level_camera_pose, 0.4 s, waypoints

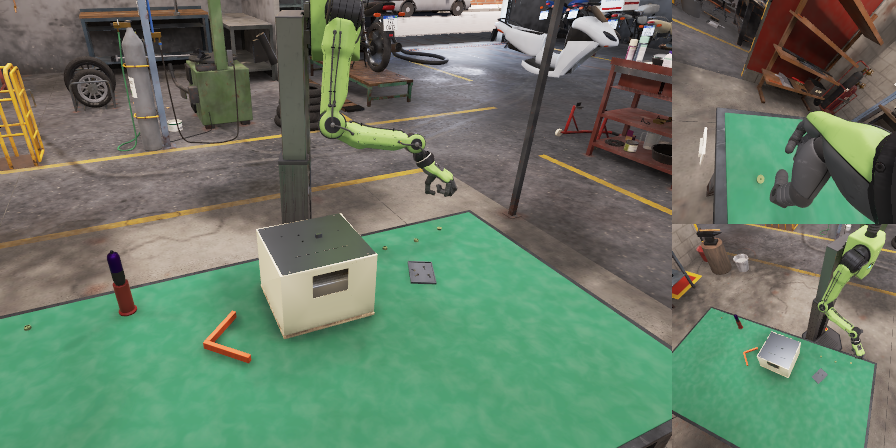R 373 720 1464, 0 100 -1, 96 -1 -28, 16, tips 17 25 106, 17 69 108, 7 44 74, -10 40 66. Base. Camera 846, 0 49 87, 100 -1 0
R593680616500600499596499472016t500500500i500500500m500500500r500500500 B500500500

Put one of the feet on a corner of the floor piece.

R594680616500600499596500472015t499500500m500500499 B500500367
